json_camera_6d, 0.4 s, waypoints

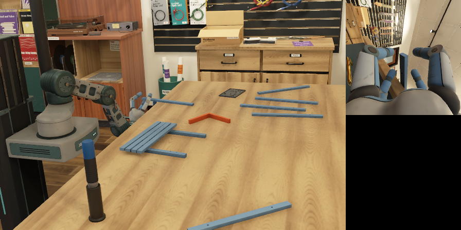R -140 -87 2241, 37 -82 44, 36 -31 -88, 70, tips 0 -44 158, 45 0 157, 0 44 158, -44 0 157. Base. Camera 1400, -5 -94 -32
{"arm": {"position": [-0.140, -0.087, 2.241], "rotation": [-0.857, -0.481, -0.184, 0.362, -0.309, -0.880], "gripper": 0.070, "thumb": [0.000, -0.044, 0.158], "index": [0.045, 0.000, 0.157], "middle": [0.000, 0.044, 0.158], "ring": [-0.044, 0.000, 0.157]}, "base": [0.000, 0.000, 0.000]}

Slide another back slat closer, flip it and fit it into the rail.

{"arm": {"position": [-0.146, -0.081, 2.233], "rotation": [-0.718, -0.696, 0.008, 0.502, -0.526, -0.687], "gripper": 0.074, "thumb": [0.000, -0.046, 0.158], "index": [0.046, 0.000, 0.157], "middle": [0.000, 0.046, 0.158], "ring": [-0.046, 0.000, 0.157]}, "base": [0.000, 0.000, 0.000]}
